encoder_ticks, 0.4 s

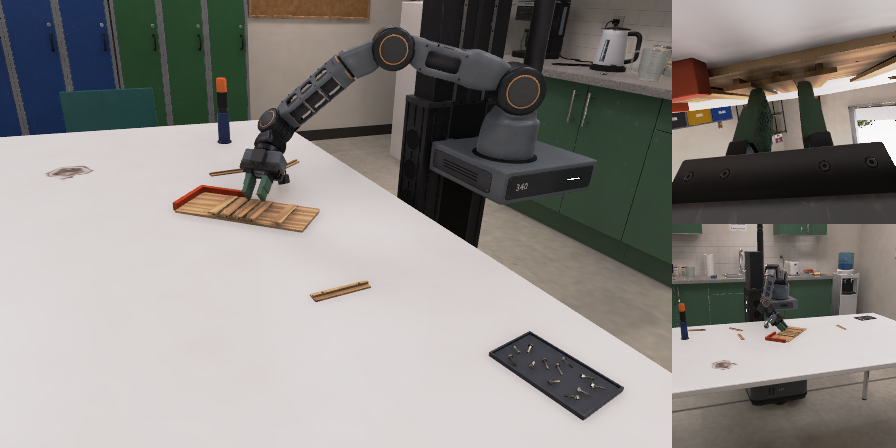R joints 117 69 63 62 54 64, -101 -608 38, 55 -49 -68, 68 74 1, 27. Torso joints 480. Base. Camera 991 -933 469, -82 41 -41, 43 90 3
3380,2830,2769,2751,2658,2780,27,480,0,0,2048

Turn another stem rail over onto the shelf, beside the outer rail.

3380,2820,2775,2748,2660,2785,27,480,0,0,2048
